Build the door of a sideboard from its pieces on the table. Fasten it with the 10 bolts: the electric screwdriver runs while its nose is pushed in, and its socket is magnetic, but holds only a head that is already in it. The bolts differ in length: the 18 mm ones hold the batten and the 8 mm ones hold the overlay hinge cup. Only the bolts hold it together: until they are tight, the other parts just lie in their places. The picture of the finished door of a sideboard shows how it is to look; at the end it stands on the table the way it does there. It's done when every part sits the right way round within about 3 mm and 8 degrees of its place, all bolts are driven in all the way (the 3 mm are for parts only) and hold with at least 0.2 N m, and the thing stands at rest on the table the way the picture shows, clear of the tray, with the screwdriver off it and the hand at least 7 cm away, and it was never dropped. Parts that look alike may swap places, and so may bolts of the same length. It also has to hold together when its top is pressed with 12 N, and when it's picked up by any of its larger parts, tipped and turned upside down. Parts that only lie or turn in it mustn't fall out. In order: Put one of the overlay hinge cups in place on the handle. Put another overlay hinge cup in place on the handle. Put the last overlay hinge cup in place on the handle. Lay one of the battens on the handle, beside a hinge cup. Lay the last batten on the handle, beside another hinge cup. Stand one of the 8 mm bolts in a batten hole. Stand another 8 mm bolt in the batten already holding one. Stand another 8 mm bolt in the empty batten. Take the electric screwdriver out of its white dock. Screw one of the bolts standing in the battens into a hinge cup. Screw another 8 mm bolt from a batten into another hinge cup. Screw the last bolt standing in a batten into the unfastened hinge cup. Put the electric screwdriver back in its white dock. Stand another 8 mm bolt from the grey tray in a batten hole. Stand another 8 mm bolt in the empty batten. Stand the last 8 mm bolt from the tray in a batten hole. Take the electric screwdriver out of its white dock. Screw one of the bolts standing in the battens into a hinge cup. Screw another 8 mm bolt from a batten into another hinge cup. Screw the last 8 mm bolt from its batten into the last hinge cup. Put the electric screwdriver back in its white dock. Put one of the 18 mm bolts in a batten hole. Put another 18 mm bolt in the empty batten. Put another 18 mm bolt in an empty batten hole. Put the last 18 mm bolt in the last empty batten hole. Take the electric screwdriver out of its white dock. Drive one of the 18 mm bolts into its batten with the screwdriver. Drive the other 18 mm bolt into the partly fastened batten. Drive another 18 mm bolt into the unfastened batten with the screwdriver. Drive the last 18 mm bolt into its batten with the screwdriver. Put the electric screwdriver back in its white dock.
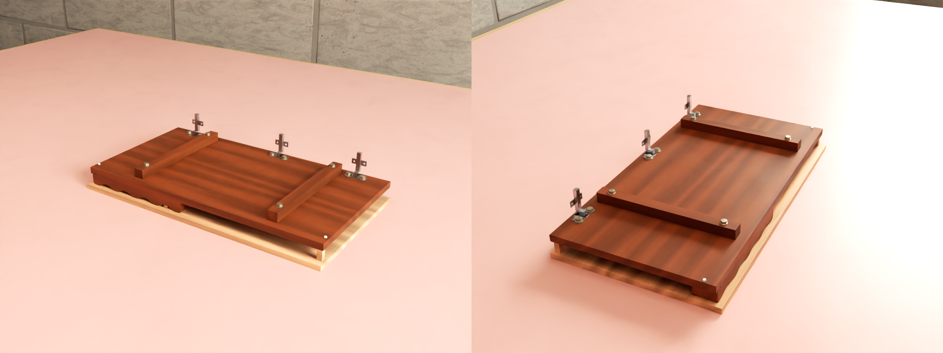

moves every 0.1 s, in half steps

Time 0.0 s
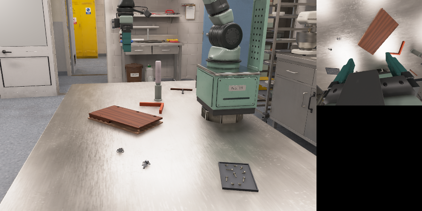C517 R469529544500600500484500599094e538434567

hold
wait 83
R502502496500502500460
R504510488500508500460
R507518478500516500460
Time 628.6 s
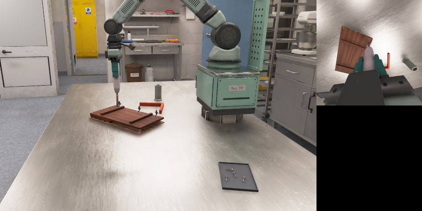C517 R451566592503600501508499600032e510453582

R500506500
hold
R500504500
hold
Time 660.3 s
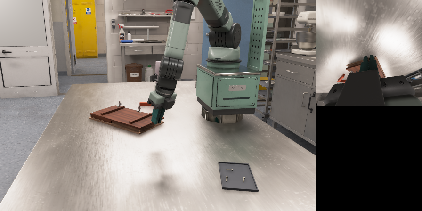C517 R497594510475593528426501433006e533465520

R437502570523482523500
R437502568521482523500
R440504562521482523500
R444506558519484523500
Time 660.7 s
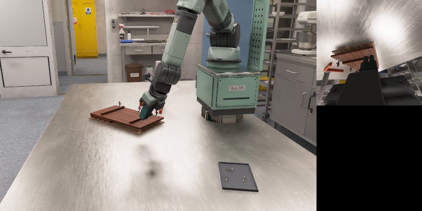C517 R485594524457582538434501425006e539470512

R456510546513488519500
R467514537511490514500e538552453
R479516521
R492516508504496504500
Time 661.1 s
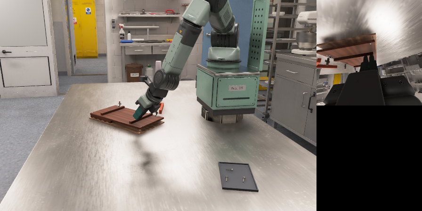C517 R478597530449576540439501421006e545479504

hold
R502504500
hold
hold
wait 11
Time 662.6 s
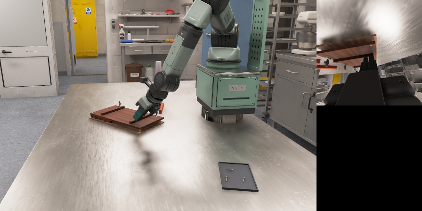C517 R479598530448575540439501421006e546481502

R496500504
R492500506
R490500508
R492500506
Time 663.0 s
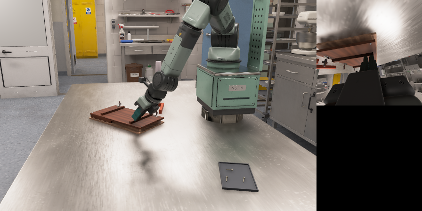C517 R477598531448575540439501421006e545481503

R492500506
R492502506
R494502506
R496502504498502500500
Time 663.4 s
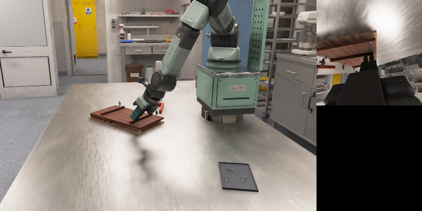C517 R476598532448575540439501421006e544482503

R498502502
R498504500500500500500
hold
R500502500
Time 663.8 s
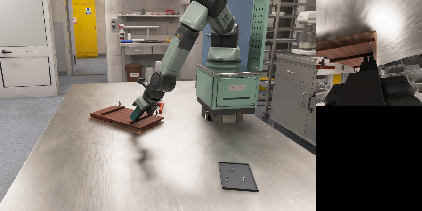C517 R475599532448576540439500421006e544482503

hold
R500502500
R500502500
R500504500
R500504500
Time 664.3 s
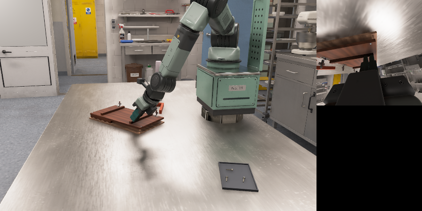C517 R475600533448576540439500421006e544483502

hold
R500502500
R500504500
hold
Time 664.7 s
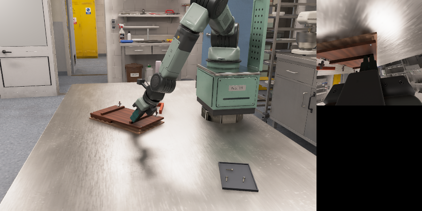C517 R475600533448576540439500421006e544484502

R500502500
R500502500
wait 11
R500500500500500500506
hold
hold
hold
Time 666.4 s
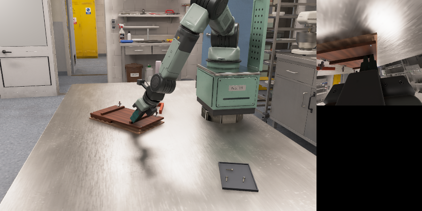C517 R475601533448576540439500421006e544484502

hold
hold
hold
hold
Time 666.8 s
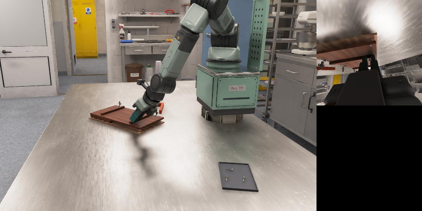C517 R475601533448576540439500421012e544484502

R500498500
R500486500
R500476500
R500472500
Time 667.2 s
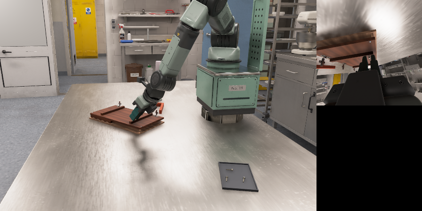C517 R475597532448576540439500421012e544482503

R504472496498502498500
R515478487496506496500
R527482473492512492500
R544486458489516486500
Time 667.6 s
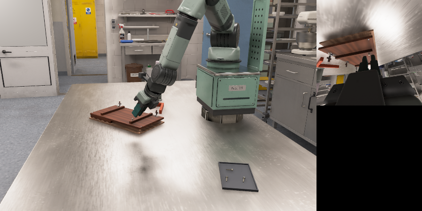C517 R479593529454579540435500424012e541474508

R554490446485522481500
R562494436481524479500
R563496432479526479500
R562498434479524481500
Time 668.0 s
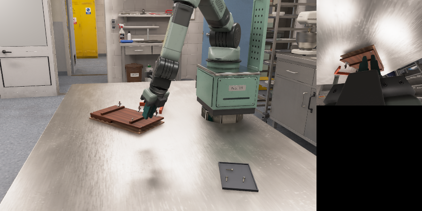C517 R492592516471589535423500436012e535466517

R565500432479526483504
R567500432477526483500
R562500434477526483500
R563502432475526485500
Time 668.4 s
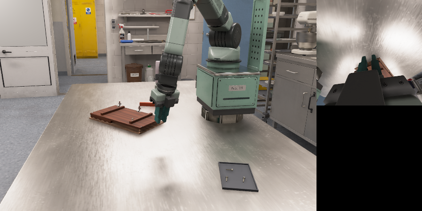C517 R505592502487596523413500451016e533463521

R563502430474526487497
R561502430474524487500
R559502428472524489500
R559502430472526491500
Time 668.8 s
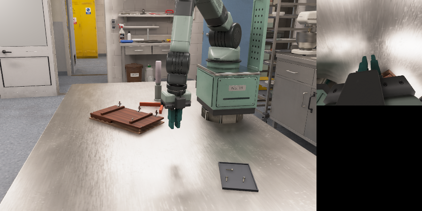C517 R517592487498600506405500468013e532462522

R561502430472526491500
R561504430472524491500
R559504432472524493500
R559504430472524495500
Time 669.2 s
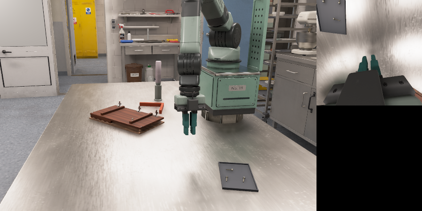C517 R530593473502599487401500485013e535463520

R557504430470526497500
R555506432472526499500
R557506430472526499500
R557506430472524501500
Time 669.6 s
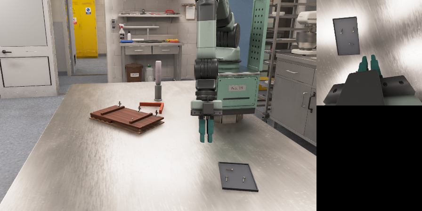C517 R541594459499595468400500503013e544464513

R555506432472524501500
R557508430470524503500
R555512430470526505500
R555516432472526507500
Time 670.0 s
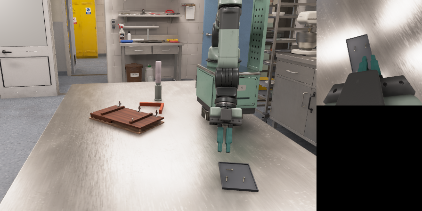C517 R552596445490586450402500521013e561468504

R550518434474524507500
R546522440476522507500
R540526449480518507500
R529532465486514505500
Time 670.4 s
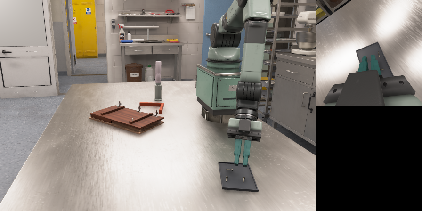C517 R561600433478576440406500535013e580478498

R517532479490510504500
R506526490
R502514496
hold
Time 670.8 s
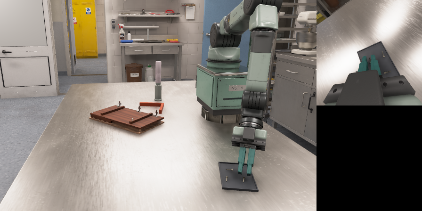C517 R563605431475574438408501538013e586485495

hold
hold
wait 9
R500504500
R500508500
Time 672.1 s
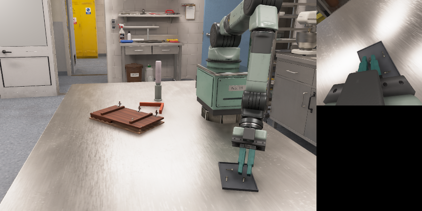C517 R563606431475574438407501538013e586485495

R500510500
R500508500500500502500
R500506500
R500506500
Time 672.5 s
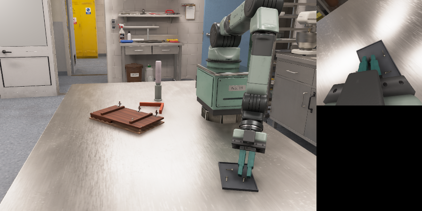C517 R563607431474574438407500538013e586487494

hold
R500504500
R500504500
R500504500
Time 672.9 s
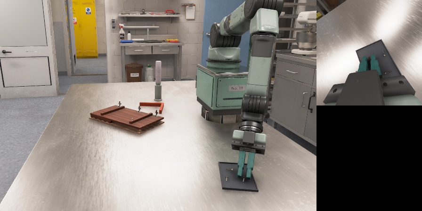C517 R563608431474574438407500538013e586488494

hold
R500502498
R500500500
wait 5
R500500500500500500496
hold
R500500498500500500496
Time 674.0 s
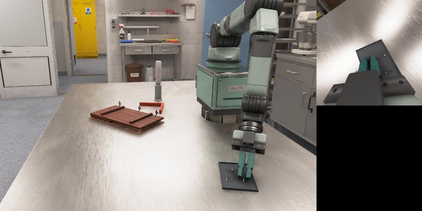C517 R563608431474574438407500538008e586488494

R500500498500500500504
R500500500500500500504
R500500502500500500504
hold
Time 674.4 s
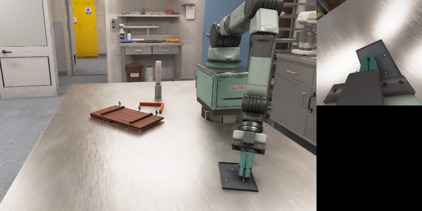C517 R563608431474574438407500538006e586488494

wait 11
R500496500
R500486500
R500476500
R500472500
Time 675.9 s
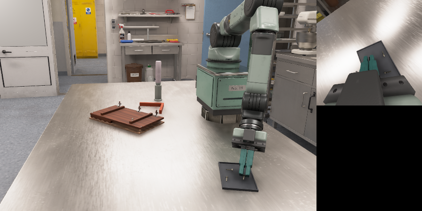C517 R563605431474574438407500538006e586486495

R496470504502498498500
R485468513506496498500
R471466529510490496500
R456470548516486495500
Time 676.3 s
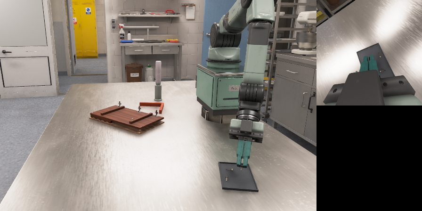C517 R560599434477577440406500535006e581478498

R442474566520480493500
R435480574524478493500
R429484579526476493500
R429488581526476493500
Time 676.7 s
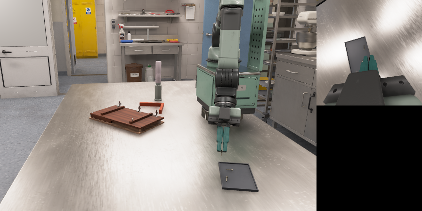C517 R548594448489586450402500521006e560467505

R429490583526476495500
R427492581528476497500
R427494581528476497500
R425496583528476499500
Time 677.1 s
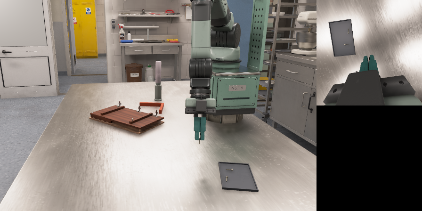C517 R533593465499594466400500504006e539463517

R425496583526476501500
R425496581526476501500
R423498581528476501500
R425498581528476503500
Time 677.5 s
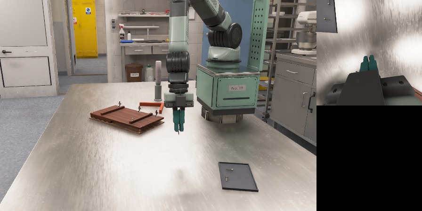C517 R517592482502599485401500486006e525462529

R425498583526476505500
R425498581526478507500
R425498581526478507500
R425500579526476509500
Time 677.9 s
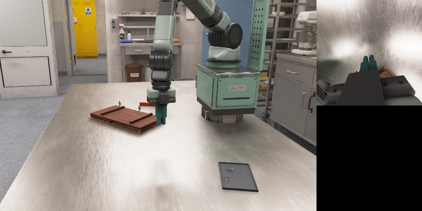C517 R502591499499600503405500470006e519462535

R421500581526476511500
R423500581526476511500
R419500583524476513500
R421502581524476513500
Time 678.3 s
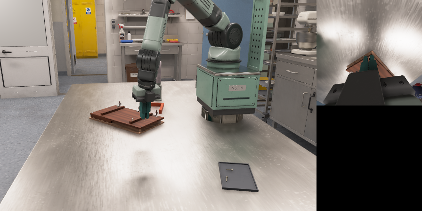C517 R486591516490598520411500454006e516464538

R419502581523476515500
R419502579523476515500
R421500575521478517500
R421502575521476517500
